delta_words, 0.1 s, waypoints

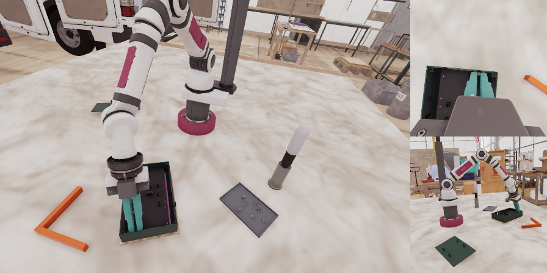R -117 449 214, 11 92 -38, -97 2 -25, 6. Camera 1258, 6 62 78, 99 -10 0

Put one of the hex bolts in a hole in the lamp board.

R down 6 near 4 tipaway 0 close 6
